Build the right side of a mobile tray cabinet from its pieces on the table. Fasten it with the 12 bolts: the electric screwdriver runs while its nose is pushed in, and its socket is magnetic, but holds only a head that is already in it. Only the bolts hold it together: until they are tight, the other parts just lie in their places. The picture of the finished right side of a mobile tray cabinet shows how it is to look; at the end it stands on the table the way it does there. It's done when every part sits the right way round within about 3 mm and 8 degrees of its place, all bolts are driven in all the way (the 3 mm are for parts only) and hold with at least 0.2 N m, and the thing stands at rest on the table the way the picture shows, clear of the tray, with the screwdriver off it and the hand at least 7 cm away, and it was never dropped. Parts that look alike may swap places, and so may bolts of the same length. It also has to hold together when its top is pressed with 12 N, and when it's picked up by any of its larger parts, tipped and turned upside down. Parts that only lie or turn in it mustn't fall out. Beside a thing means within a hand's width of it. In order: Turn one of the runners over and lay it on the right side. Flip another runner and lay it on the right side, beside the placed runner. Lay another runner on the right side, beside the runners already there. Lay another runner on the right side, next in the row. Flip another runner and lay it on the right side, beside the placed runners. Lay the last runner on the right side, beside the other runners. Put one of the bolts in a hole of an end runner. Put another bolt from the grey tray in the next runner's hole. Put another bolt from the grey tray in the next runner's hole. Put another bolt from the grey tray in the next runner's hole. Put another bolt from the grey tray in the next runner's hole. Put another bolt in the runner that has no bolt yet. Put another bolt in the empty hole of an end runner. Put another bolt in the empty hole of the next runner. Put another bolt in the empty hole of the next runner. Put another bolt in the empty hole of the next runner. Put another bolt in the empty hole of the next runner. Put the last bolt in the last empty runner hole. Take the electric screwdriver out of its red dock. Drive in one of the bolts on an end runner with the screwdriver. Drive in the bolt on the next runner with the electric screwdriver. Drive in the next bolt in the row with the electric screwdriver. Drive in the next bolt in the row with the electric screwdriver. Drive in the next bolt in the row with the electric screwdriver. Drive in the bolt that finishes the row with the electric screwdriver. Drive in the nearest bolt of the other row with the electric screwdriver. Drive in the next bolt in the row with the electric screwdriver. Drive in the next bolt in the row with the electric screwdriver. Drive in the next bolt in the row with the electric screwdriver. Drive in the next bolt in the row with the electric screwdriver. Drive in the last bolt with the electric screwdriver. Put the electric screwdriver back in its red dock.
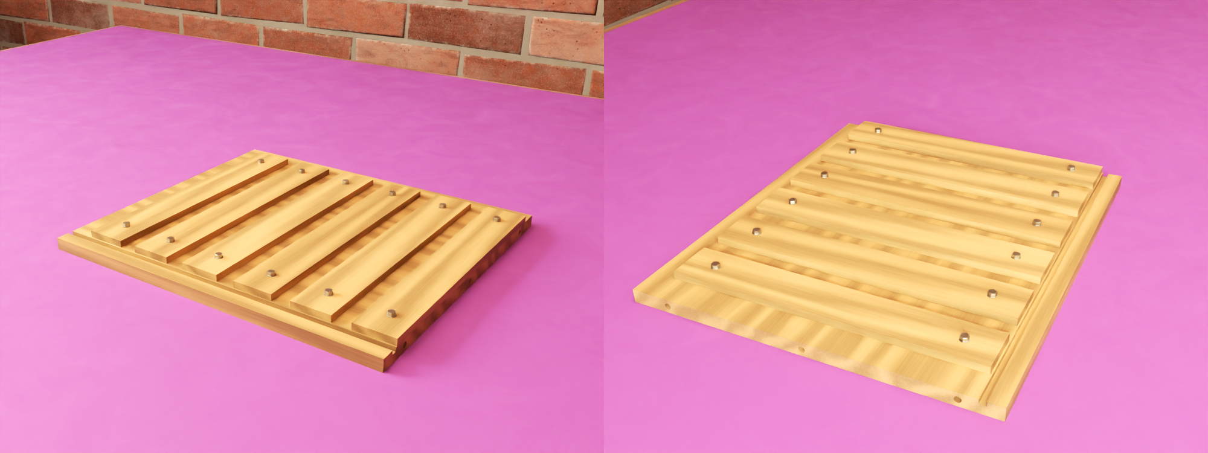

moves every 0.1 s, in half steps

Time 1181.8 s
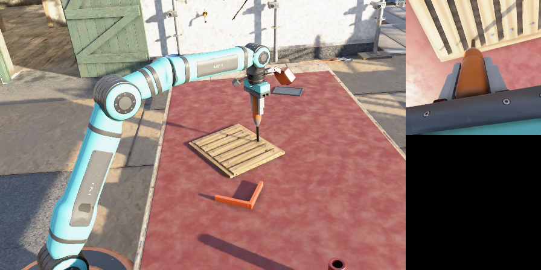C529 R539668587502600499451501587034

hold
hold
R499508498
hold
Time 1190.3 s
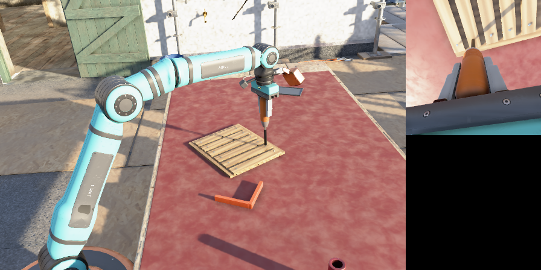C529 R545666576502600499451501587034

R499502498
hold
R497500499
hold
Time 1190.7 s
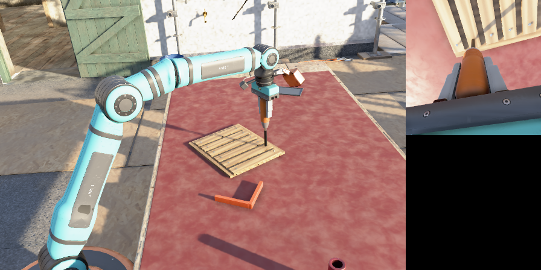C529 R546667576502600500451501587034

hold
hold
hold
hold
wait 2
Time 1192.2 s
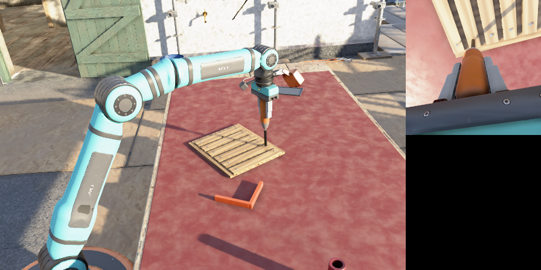C529 R545667576502600500451501587034

R498506496
R497506499
hold
R497506499
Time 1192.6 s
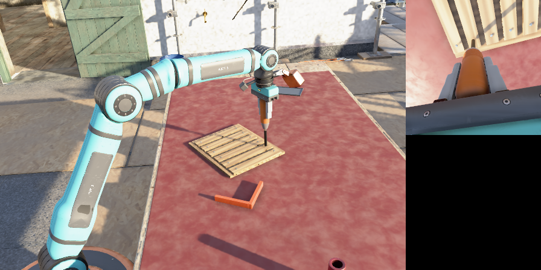C529 R545668576502600500451501587034

R499508498
R499506498
hold
hold
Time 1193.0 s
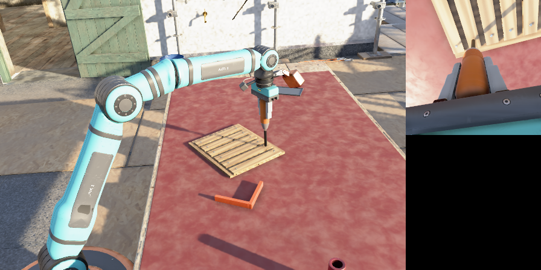C529 R545668576502600500451501587034

hold
hold
hold
hold
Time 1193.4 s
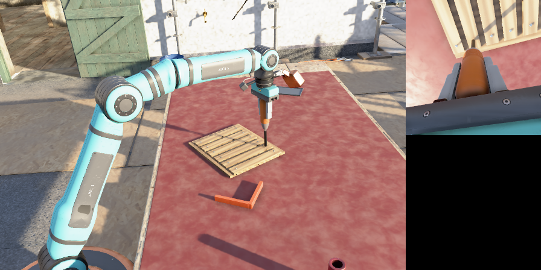C529 R545668576502600499451501587034

hold
hold
hold
hold
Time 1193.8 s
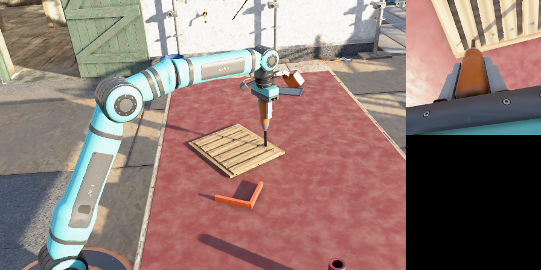C529 R545668576502600499451501587034

hold
R496506497
R499508498
hold
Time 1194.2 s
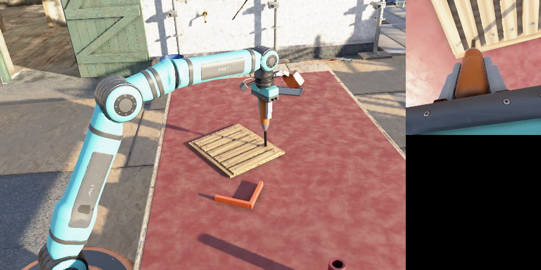C529 R545668576502600500451501587034

R499508498
hold
hold
hold
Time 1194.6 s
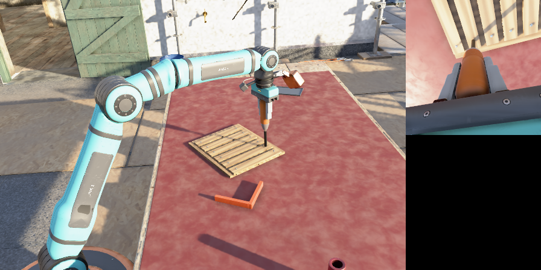C529 R545669576502600500451501587034

hold
hold
hold
R499508498
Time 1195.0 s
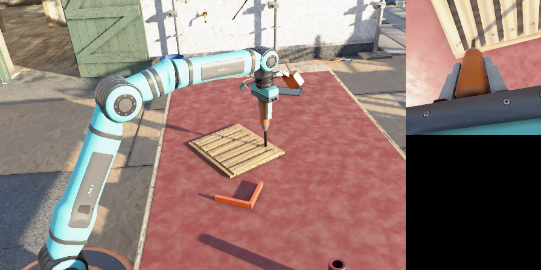C529 R545669576502600500451501587034

hold
hold
hold
hold
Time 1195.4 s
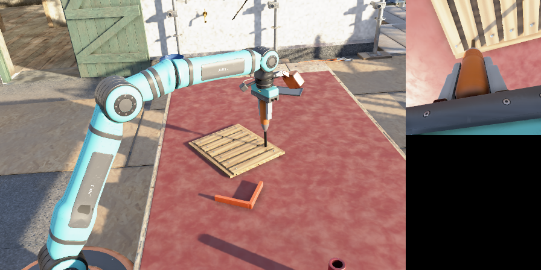C529 R545669576502600500451501587034

R499508498
hold
hold
hold
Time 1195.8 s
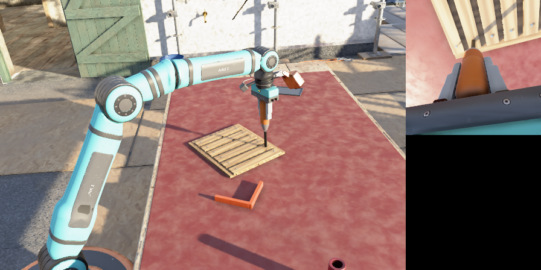C529 R545669576502600499451501587034

hold
hold
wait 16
R498508496
R502506490506500504500
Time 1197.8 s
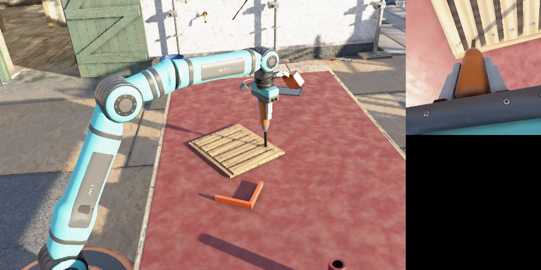C529 R545669576502600500451501587034

R508506480512500507500
R515504468525500514500
R520504459532500520500
R523504451537500522500
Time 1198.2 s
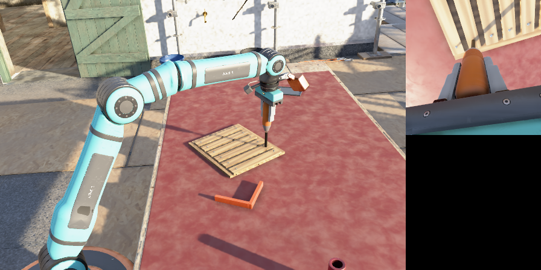C529 R547669572495599511452488587034

R523504451537500522500
R518498455531500518500
R515490463522500514500
R510478475507500505500
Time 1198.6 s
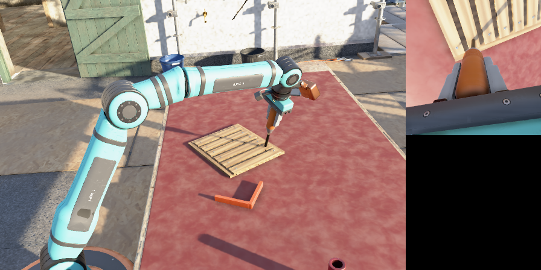C529 R551670566485594530454467583034

R507468483494500496500
R505460493479500488500
R506462504469500482500
R506474508461500479500
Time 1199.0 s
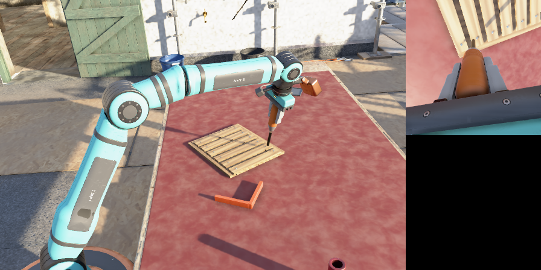C529 R552665565488597522453475585034

R507486510460500477500
R506494508466500481500
R505496506474500484500
R504496504484500490500
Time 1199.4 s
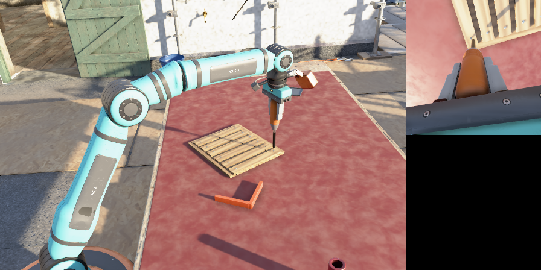C529 R554664566499600503452496587034

R501496502490500494500
hold
hold
hold
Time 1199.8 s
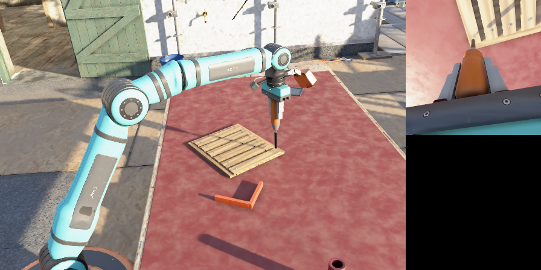C529 R554664567502600499452502587034

hold
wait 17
R492496497
R487498495
R484500495
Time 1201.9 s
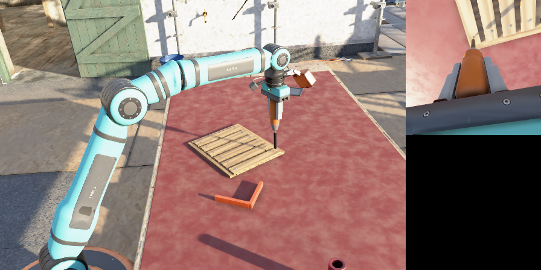C529 R553665567502600499452502587034

R486502494
R491504495
R495504498
R497502499
